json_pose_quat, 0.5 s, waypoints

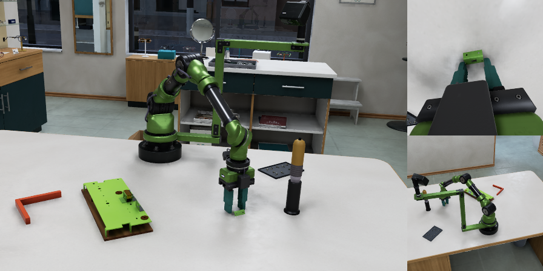R 408 318 15, 0 0 -100, 59 -81 0, 36. Camera 1586 345 612, -95 -10 -31, -12 99 4
{"arm": {"position": [0.408, 0.318, 0.015], "rotation": [0.000, -0.951, -0.308, 0.000], "gripper": 0.036}}

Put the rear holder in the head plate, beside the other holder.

{"arm": {"position": [0.408, 0.316, 0.024], "rotation": [-0.006, -0.950, -0.312, 0.002], "gripper": 0.032}}
